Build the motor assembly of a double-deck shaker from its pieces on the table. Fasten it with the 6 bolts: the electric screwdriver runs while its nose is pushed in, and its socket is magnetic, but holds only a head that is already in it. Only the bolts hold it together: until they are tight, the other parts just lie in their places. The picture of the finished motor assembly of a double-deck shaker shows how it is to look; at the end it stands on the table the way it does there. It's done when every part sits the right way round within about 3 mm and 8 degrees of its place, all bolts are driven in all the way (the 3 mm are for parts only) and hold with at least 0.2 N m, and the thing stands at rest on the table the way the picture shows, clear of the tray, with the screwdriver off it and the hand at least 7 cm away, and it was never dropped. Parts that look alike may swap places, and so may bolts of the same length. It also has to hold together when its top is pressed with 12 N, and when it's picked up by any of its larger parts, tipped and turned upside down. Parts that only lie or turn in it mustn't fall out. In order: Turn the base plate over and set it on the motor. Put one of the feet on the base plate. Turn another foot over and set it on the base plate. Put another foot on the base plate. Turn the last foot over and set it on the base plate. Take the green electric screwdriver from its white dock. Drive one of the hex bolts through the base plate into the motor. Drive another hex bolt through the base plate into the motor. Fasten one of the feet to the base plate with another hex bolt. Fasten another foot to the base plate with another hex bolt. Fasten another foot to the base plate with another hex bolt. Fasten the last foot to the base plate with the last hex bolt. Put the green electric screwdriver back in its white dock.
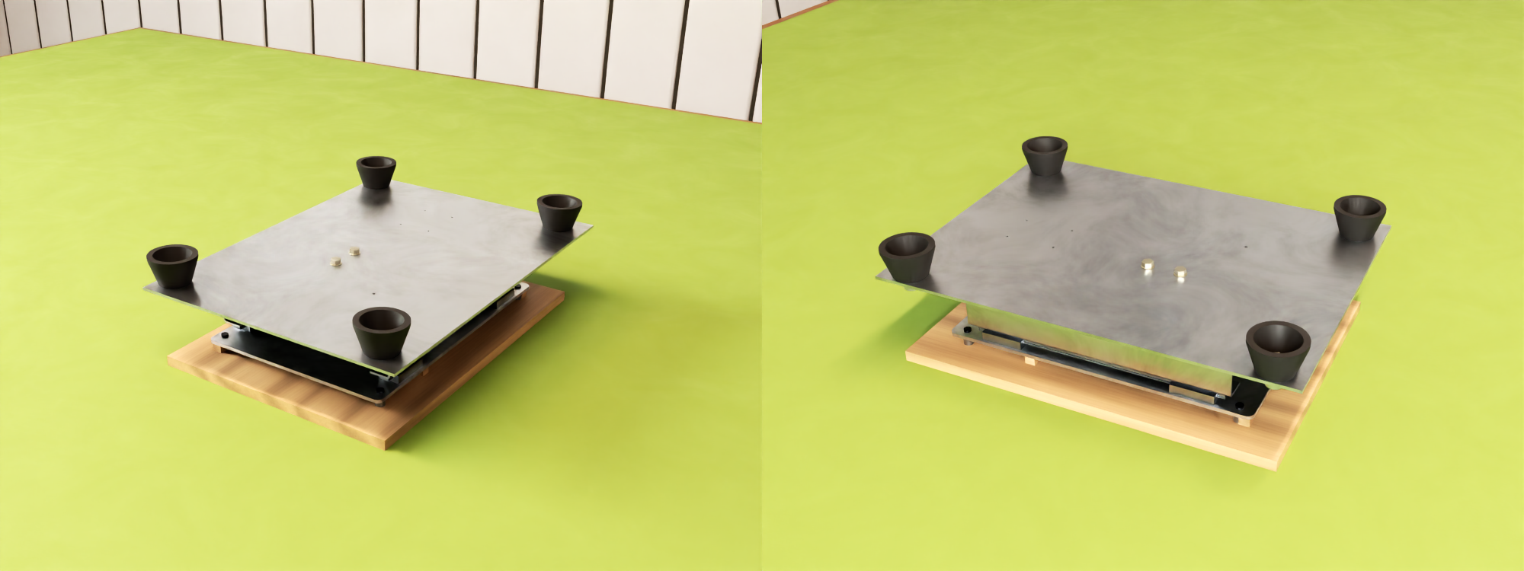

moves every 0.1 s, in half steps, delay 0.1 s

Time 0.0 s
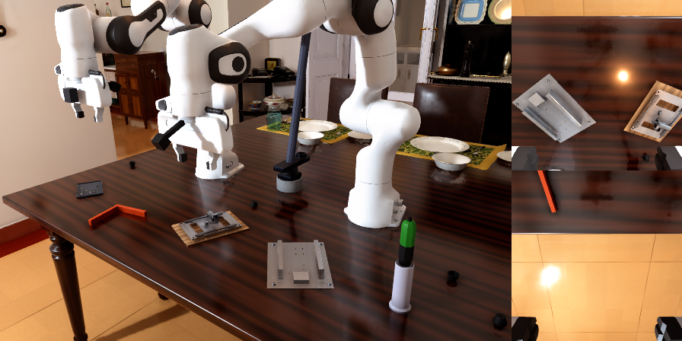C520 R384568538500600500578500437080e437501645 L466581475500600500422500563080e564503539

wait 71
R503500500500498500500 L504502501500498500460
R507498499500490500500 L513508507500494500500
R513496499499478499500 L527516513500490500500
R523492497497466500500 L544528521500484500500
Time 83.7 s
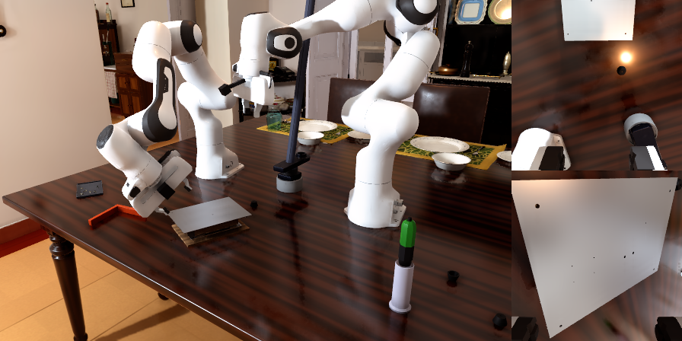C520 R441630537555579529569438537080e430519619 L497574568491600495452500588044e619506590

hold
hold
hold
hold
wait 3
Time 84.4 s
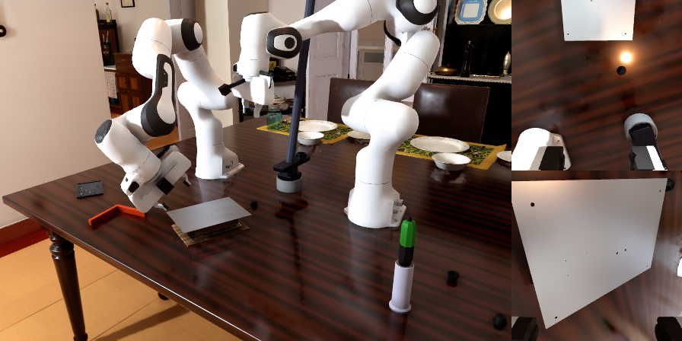C520 R441627537555578529569438537080e430518620 L497574568491600495452500588044e619506590

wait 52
L504502493
L511506480500498500500
L521512462500494500500
L534516443501490501500
L544520428503488500500
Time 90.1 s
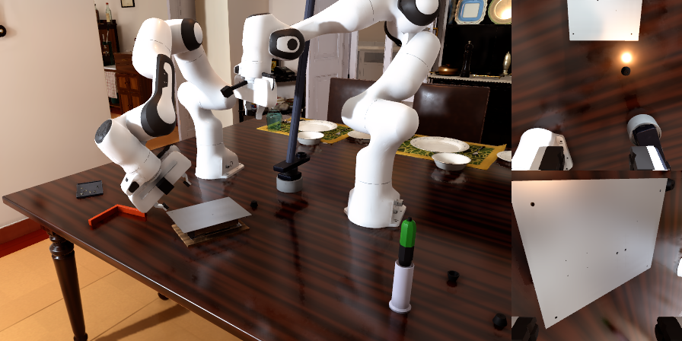C520 R441627537555578529569438537080e430518620 L499576564491600495450500587044e620507590

L549522416501486499500
L552526408500486500500
L552526408500486500500
L553524409500486500500e496510521
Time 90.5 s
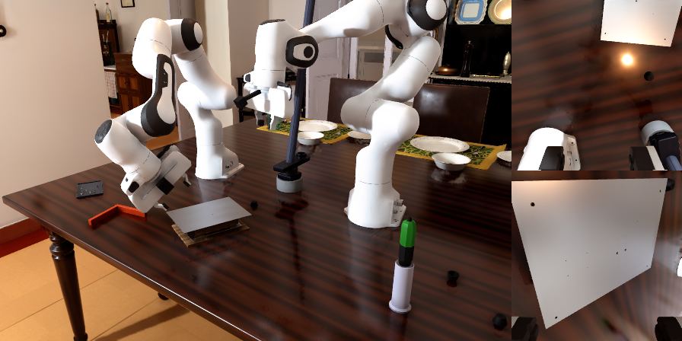C520 R441627537555578529569438537080e430518620 L509580547491600496443498582044e624510592

L555526411499486499500
L556526412499486499500
L558528414501484499500
L562526415500484500500
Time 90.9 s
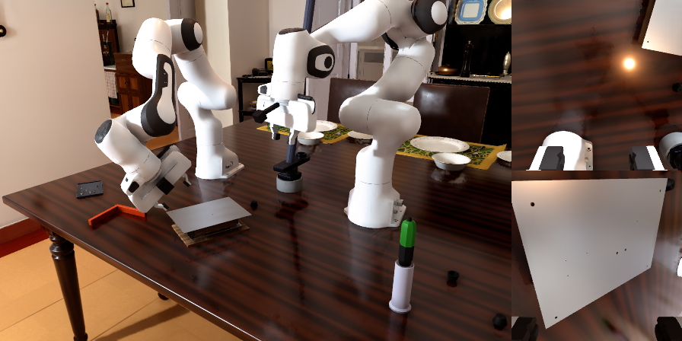C520 R441627537555578529569438537080e430518620 L520586528492600496435498576044e623511596

L565528418499486499500
L568528421499486499500
L570532423500484497500
L575532428500484497500
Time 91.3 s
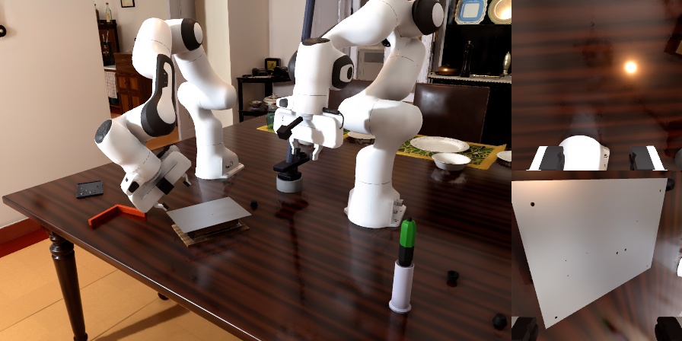C520 R441627537555578529569438537080e430518620 L533592511492600496427497569044e618509597

L576532429499486499500
L578532433499486499500
L578534436500484497500
L580536439500484497500
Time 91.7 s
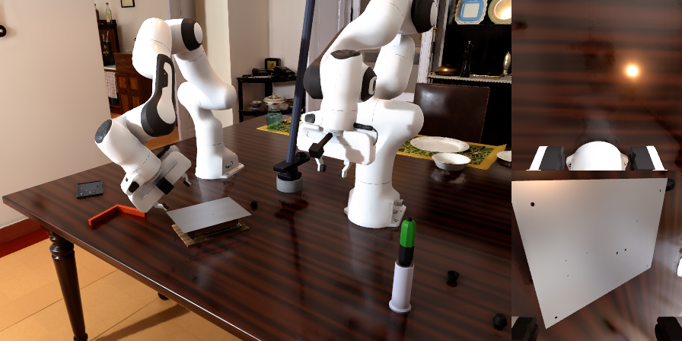C520 R441627537555578529569438537080e430518620 L549598497493600497421496561044e611506594

L582536440499486496500
L585538443499486496500
L586540445500484497500
L589544450500484497500
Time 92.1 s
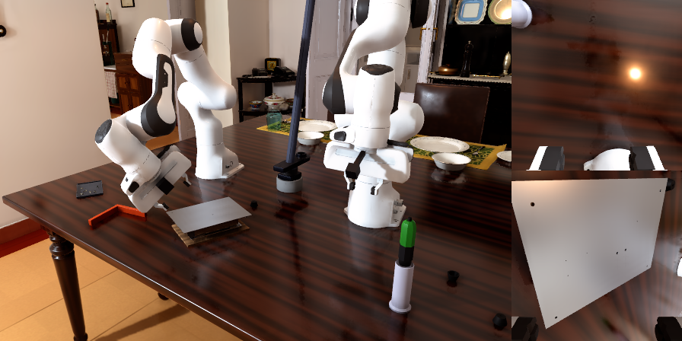C520 R441627537555578529569438537080e431518620 L566606484495600497415497552044e603501586

L589546456500484497500
L589550464500482497500
L590556474500482497500
L589560484500482497500
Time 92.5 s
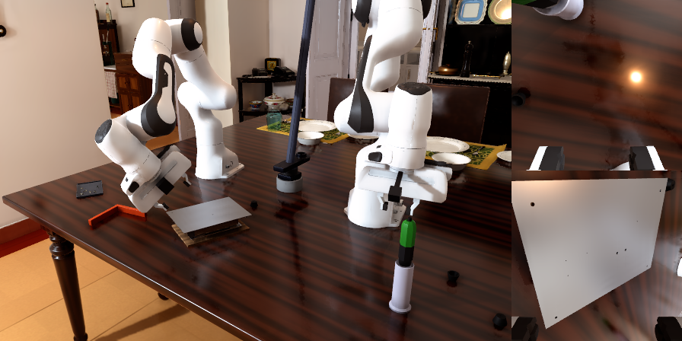C520 R441627537555578529569438537080e431518620 L585615475496600498409497542044e599496572

L588562491501480496500
L588564500501480496500
L588566505501482496500
L583564507501482496500
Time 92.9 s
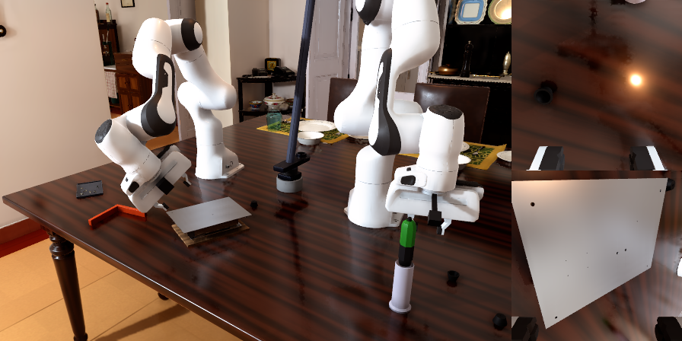C520 R441627537555579529569438537080e431518620 L603628473497600499404498529044e597495555

L576558505501484496500
L559546503503486497500
L541534501503490497500
L524520501
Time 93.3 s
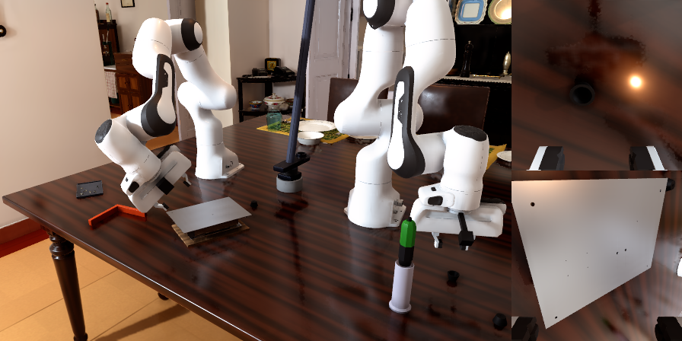C520 R441627537555579529569438537080e430518620 L618640475499600500402499518044e598498539

hold
hold
hold
hold
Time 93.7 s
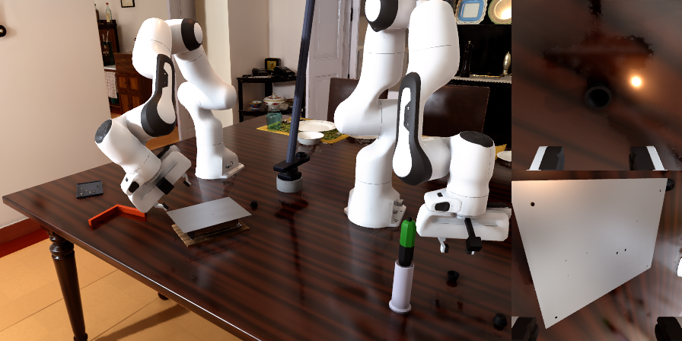C520 R441627537555578529569438537080e431518620 L621642475500600501401499516044e598499535

hold
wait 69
L500504500
L500516497
L499532496
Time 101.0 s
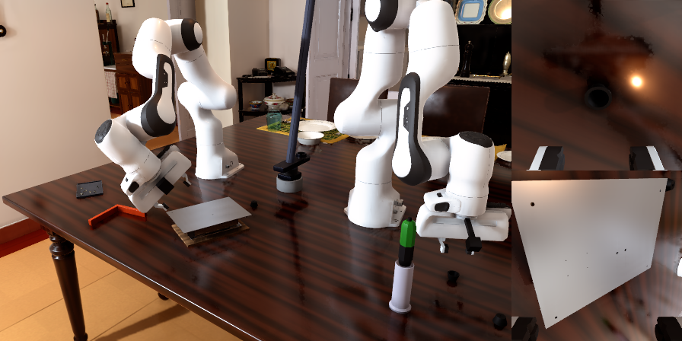C520 R441627537555578529569438537080e430518620 L621642475500600501401500516044e598499535

L496548493
L496554493
L497548494
L499534499
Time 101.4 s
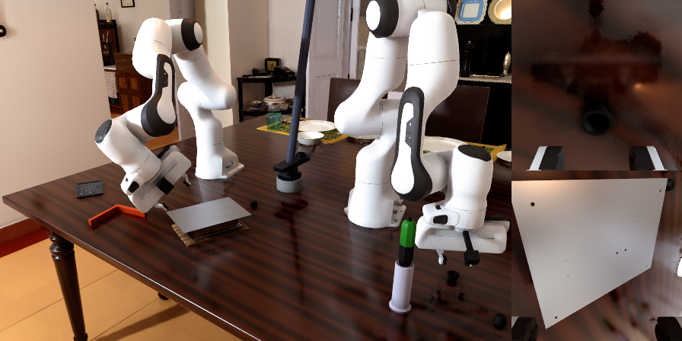C520 R441627537555578529569438537080e431518620 L621651474499600501401499516044e597504523

L500522500
L501516501
L500512500
L500510500
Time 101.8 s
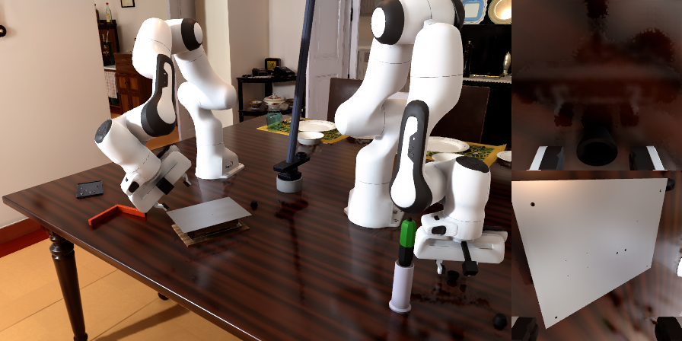C520 R441627537555578529569438537080e430518620 L621657473500600501401500516044e598508516

hold
hold
hold
L500500500500498500497
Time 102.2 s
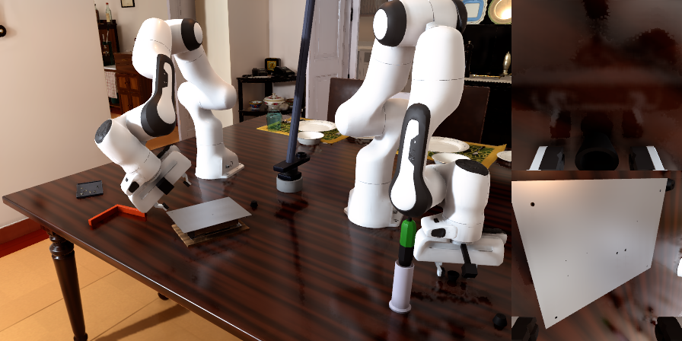C520 R441627537555578529569438537080e430518620 L621658473500600501401500516044e599509515

hold
L500500500500500500497
hold
L500500500500500500497
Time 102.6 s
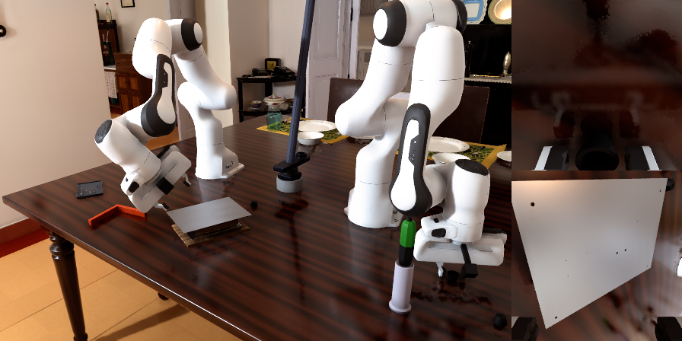C520 R441627537555578529569438537080e430518620 L621658473500600501401500516038e599509515

hold
L500500500500500500497
hold
L500500500500500500497
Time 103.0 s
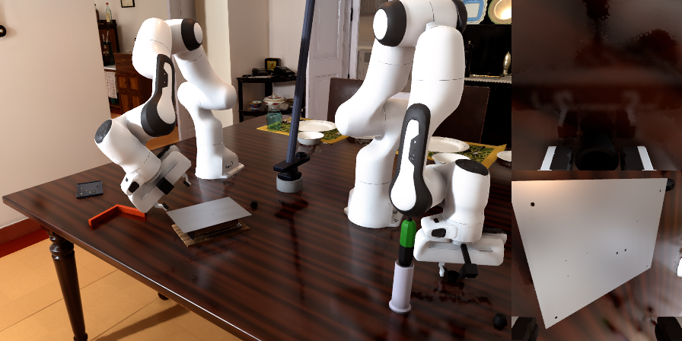C520 R441627537555578529569438537080e430518620 L621658473500600501401500516032e599509515

hold
L500500500500500500497
hold
L500500500500500500497
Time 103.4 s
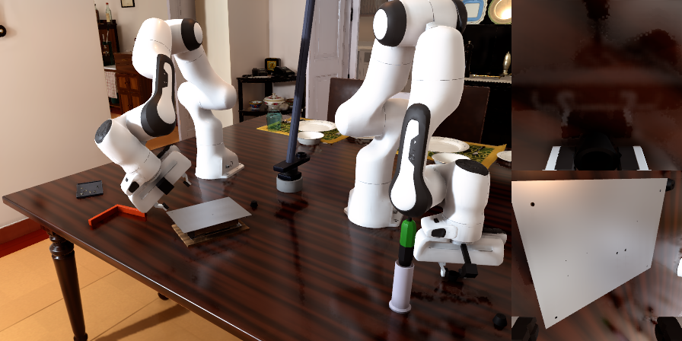C520 R441627537555578529569438537080e430518620 L621658473500600501401500515027e599509515

hold
hold
hold
L500500500500500500497
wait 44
L500490500
L500476500
L496452499
L490430499
L475414494500502500500
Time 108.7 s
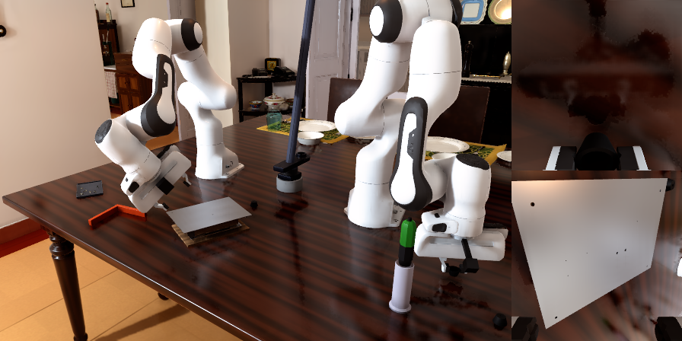C520 R441627537555578529569438537080e430518620 L620653473500600501401500515027e597505520

L456410490
R507500504501502504500 L443410489501504501500
R518500510503506511500 L441408489e513480615
R538502518507510521500 L439408487500504503500
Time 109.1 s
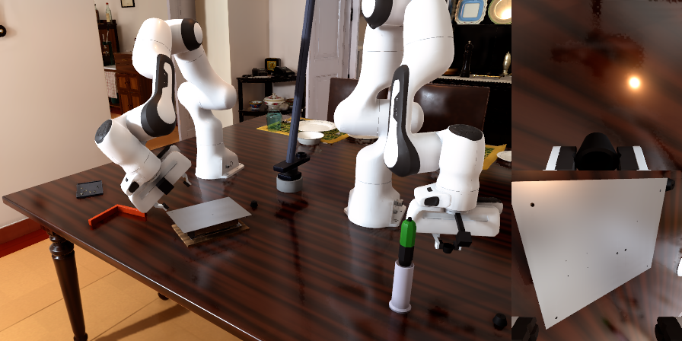C520 R441628538554579529570438536080e431518620 L612635472500600501401500517027e598497544

R554504528511516528500 L441408486
R548504525509514525500 L455432489e513502564
R524502513 L477466494e527504530
R503500503 Le537504506
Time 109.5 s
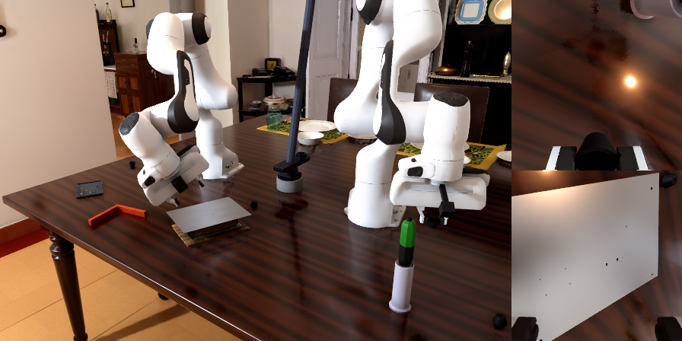C520 R451628542543585529582449526080e438513623 L601617469499600500402499518027e599496563

Le541506501
Le544508501
Le547510504
Le550512504
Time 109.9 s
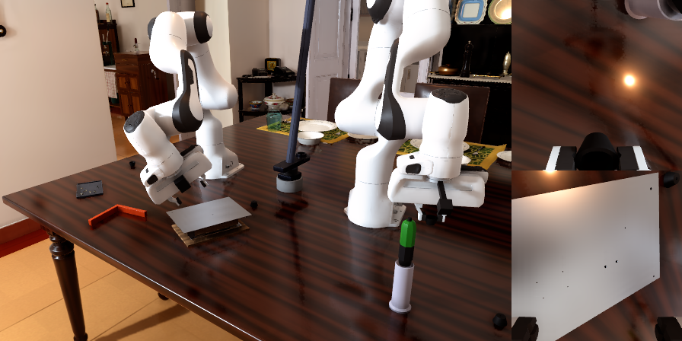C520 R451628542542586529583450525080e439513624 L600617469499600501402499518027e608497564

Le552514504
Le557518505
Le559522505
Le564526507
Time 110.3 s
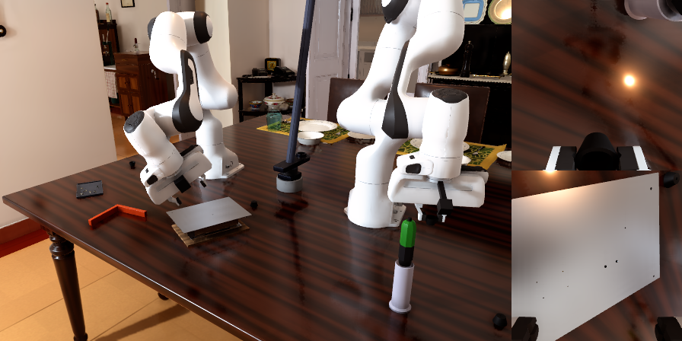C520 R451628542542586529583450526080e438513624 L600617469499600501402499519027e619500565

Le569532507
Le572540507
Le576546505
Le576554505
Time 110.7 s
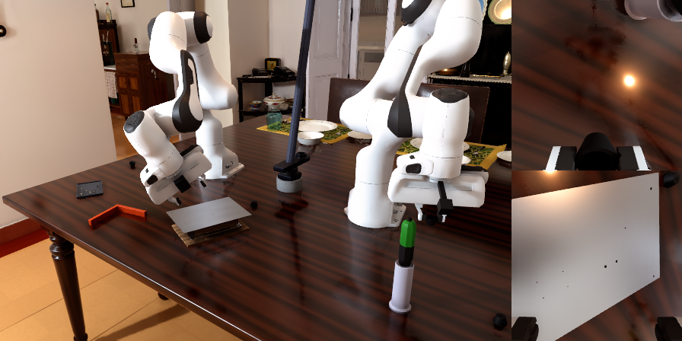C520 R451628542542586529583450526080e438513624 L600617469499600501402499519027e633507567

Le578562504
Le578570504
Le576580503
Le574586500
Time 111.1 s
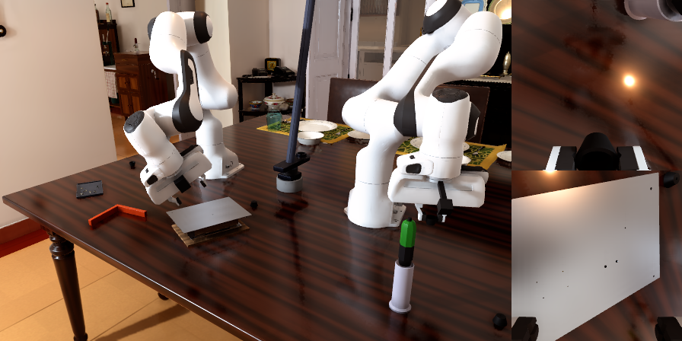C520 R451628542542586529583450526080e438513624 L600617469499600500402499518027e649519568

Le568594497
Le562600494
Le554604491
Le547608487
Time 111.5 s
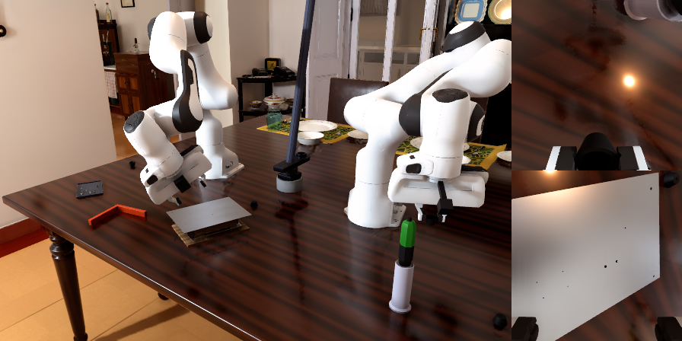C520 R451628542542586529583450526080e438513624 L600617469499600500402498519027e663539568

R514502508503504508464 L489486497500502500500e531578480
R547504527507516524500 L465452493
R578508546509526537500 L441424492501504499500e496476451
R588512559506530542500 L429414495503504500500
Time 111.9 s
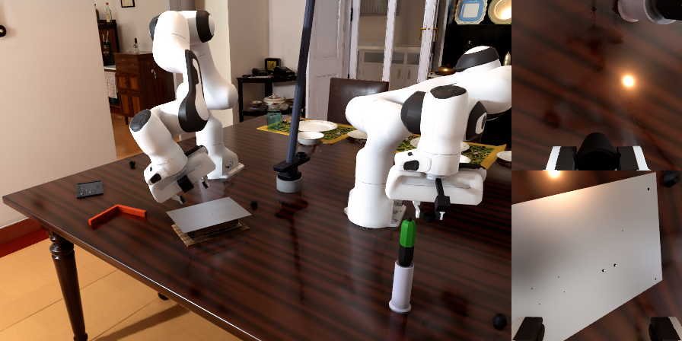C520 R455629545537588530588456520064e441511625 L597613468498600500402498519027e670554564

R584514566500530542500 L421422497501504501500
R579516568494530540500 L414430502501504501500e483462435
R577520570490530533500 L405438507501506501500
R572524575487530527500 L404446512501506501500e473464431
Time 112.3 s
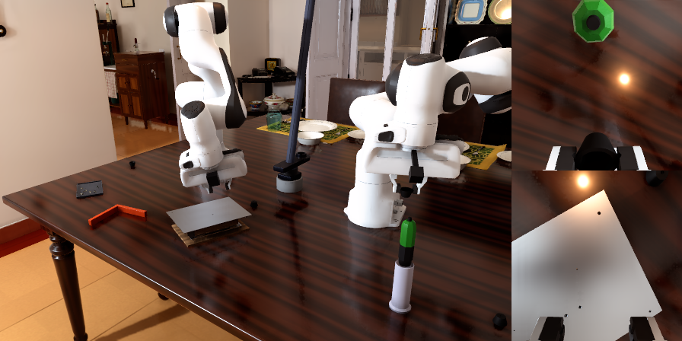C520 R472631558516596525599484497044e452505635 L581596468498600501402498522027e667546552

R567526578485530521500 L401454517
R564528580483530517500 L400460524500504500500e463464435
R558528580483528511500 L400466530500506500500
R551526576483524506500 L401474537501506501500e457466441
